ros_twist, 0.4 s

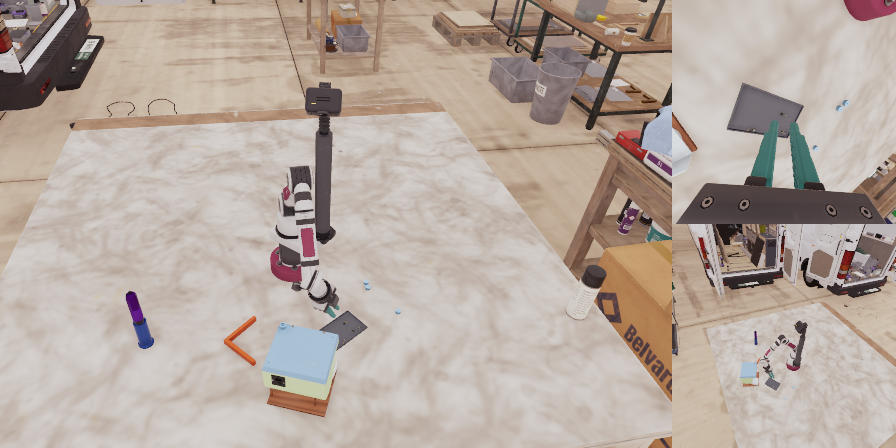R 160 295 96, -43 4 -90, -89 -14 43, 16. Camera 1042 869 1292, -65 -43 -63, -57 82 3

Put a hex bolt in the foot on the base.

twist: {linear: {x: -0.024, y: 0.003, z: -0.032}, angular: {x: 0.11, y: -0.29, z: 0.64}}
gripper: {position: 0.014}
